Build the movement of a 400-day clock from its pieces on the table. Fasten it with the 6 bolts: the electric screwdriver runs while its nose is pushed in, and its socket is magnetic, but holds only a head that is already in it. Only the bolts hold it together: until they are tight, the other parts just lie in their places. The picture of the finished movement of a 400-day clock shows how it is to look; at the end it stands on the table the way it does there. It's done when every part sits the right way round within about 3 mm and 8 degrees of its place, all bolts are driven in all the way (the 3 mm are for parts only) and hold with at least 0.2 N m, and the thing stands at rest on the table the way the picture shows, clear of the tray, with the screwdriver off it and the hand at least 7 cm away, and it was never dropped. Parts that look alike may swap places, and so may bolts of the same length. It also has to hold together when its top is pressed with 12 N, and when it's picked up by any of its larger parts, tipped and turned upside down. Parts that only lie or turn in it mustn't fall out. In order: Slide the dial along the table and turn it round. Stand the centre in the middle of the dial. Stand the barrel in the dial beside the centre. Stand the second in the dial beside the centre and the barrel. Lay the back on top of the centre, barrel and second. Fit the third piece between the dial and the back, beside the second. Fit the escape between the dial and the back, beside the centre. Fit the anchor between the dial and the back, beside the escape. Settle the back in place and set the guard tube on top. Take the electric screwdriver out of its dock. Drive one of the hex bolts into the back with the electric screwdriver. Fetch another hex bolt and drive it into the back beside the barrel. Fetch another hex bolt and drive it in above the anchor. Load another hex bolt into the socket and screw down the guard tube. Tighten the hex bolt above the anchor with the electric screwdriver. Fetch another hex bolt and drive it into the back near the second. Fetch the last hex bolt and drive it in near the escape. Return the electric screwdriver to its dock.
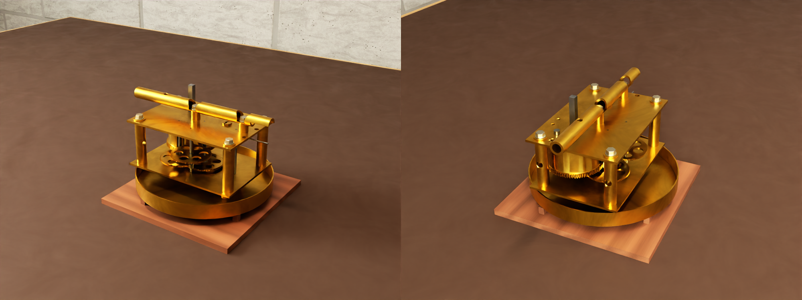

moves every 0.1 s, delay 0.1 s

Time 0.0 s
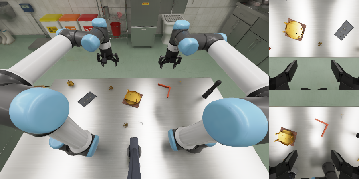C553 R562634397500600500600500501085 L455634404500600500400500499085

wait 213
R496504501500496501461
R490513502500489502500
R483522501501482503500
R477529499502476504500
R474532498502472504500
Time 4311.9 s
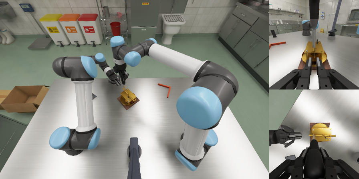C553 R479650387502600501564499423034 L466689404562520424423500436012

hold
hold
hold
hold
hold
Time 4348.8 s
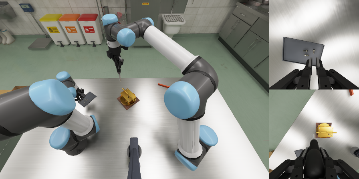C553 R472627397501600500564500423034 L384699371500600500458500409010

L499520501
L498519500500501500500
L499516499500501500500
L501512499
L501508500
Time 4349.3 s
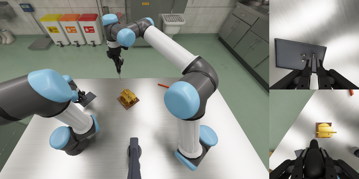C553 R472627397501600500564500423034 L384709371501600500456501410010

L500506501
hold
hold
hold
hold
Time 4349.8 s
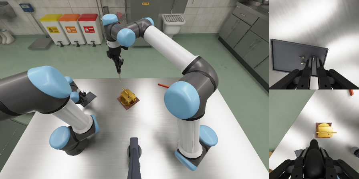C553 R472627397501600500564500423034 L384711371501600501456501410010

hold
hold
hold
hold
hold
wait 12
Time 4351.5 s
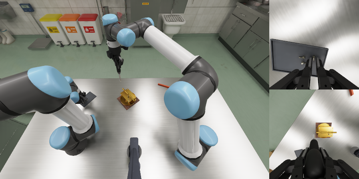C553 R472627397501600500564500423034 L384711371501600501456501410010

hold
L500502500500500500490
hold
hold
hold
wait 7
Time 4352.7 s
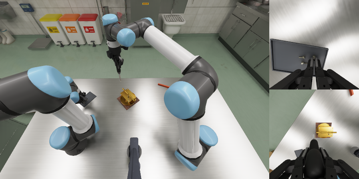C553 R471627397501600500564500423034 L384711371501600501456501410003

hold
hold
hold
hold
hold
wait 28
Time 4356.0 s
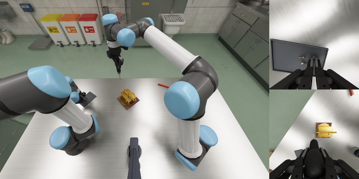C553 R471627397501600500564500423034 L384711371501600501456501410003

hold
hold
hold
hold
hold
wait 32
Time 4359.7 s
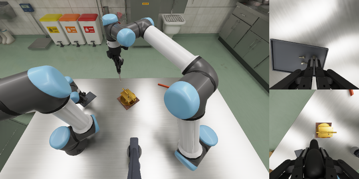C553 R472627397501600500564500423034 L384711371501600501456501410003

hold
hold
hold
hold
hold
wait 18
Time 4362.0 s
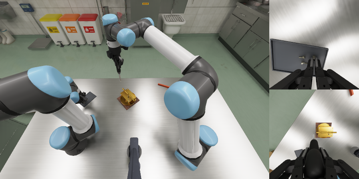C553 R471627397501600500564500423034 L384711371501600501456501410003

hold
hold
hold
hold
hold
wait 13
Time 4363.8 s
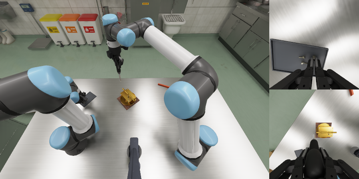C553 R472627397501600500564500423034 L384711371501600501456501410003

hold
hold
hold
hold
hold
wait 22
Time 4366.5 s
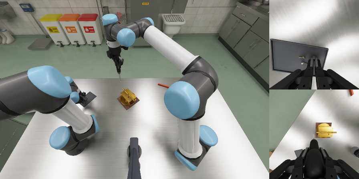C553 R471627397501600500564500423034 L384711371501600501456501410003

hold
hold
hold
hold
hold
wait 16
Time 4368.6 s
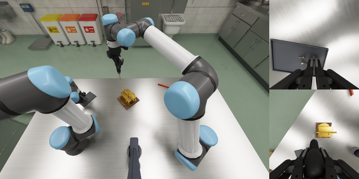C553 R471627397501600500564500423034 L384711371501600501456501410003

hold
hold
hold
hold
hold
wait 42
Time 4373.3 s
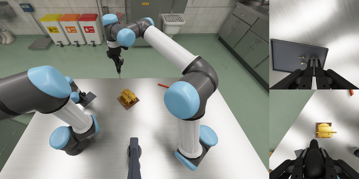C553 R472627397501600500564500423034 L384711371501600501456501410003

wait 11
R501500498 L500498499
R505506493 L501488499
R511512486 L504480504499501497500
R516519479 L516481516494507490500
R517523478 L527487526489512484500
